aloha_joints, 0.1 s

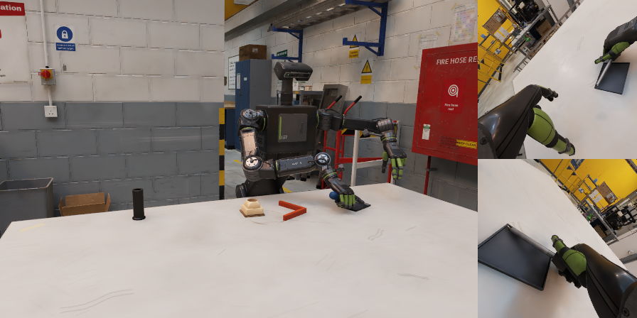R joints 52 16 -65 91 17 -74 49, 556 0 -3, 14 -5 -99, 96 27 12, 0, tips 65 96 79, 21 44 87, 5 39 82, -11 36 77, -29 44 74. L joints 72 66 -69 112 66 -66 33, 500 268 122, 0 0 -100, -97 26 1, 96, tips 15 11 123, 23 -104 125, 6 -104 125, -10 -40 66, -21 -40 60. Torso joints 324. Base. Camera 1670 -854 468, -92 33 -19, 34 94 1
[1.263, 1.146, -1.201, 1.963, 1.152, -1.146, 0.577, 1.00, 0.015, 0.011, 0.123, 0.023, -0.104, 0.125, 0.006, -0.104, 0.125, -0.010, -0.040, 0.066, -0.021, -0.040, 0.060, 0.906, 0.272, -1.141, 1.592, 0.300, -1.299, 0.849, 0.00, 0.065, 0.096, 0.079, 0.021, 0.044, 0.087, 0.005, 0.039, 0.082, -0.011, 0.036, 0.077, -0.029, 0.044, 0.074, 0.324, 0.000, 0.000, 0.000]

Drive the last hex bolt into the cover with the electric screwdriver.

[1.262, 1.147, -1.201, 1.962, 1.153, -1.144, 0.576, 1.00, 0.015, 0.011, 0.123, 0.024, -0.104, 0.125, 0.006, -0.105, 0.125, -0.010, -0.040, 0.066, -0.021, -0.040, 0.060, 0.908, 0.258, -1.148, 1.583, 0.292, -1.305, 0.852, 0.00, 0.063, 0.096, 0.080, 0.021, 0.043, 0.082, 0.005, 0.040, 0.076, -0.012, 0.037, 0.071, -0.029, 0.044, 0.072, 0.324, 0.000, 0.000, 0.000]
